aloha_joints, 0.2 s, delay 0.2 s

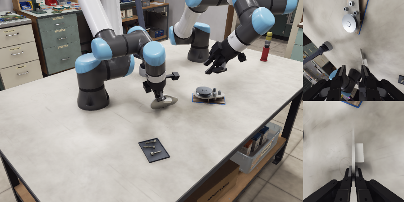R joints -14 -9 138 106 72 95, 343 -275 86, -28 38 -88, 86 -30 -41, 4. L joints 34 47 40 52 69 -99, 486 -127 226, -64 1 -77, 62 -58 -53, 36. Camera 1019 -997 628, -61 62 -50, 71 70 0
[0.586, 0.828, 0.699, 0.915, 1.207, -1.725, 0.42, -0.237, -0.159, 2.412, 1.856, 1.258, 1.661, 0.05]

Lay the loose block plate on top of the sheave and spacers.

[0.586, 0.828, 0.700, 0.916, 1.207, -1.725, 0.42, -0.224, -0.226, 2.400, 1.825, 1.258, 1.666, 0.00]
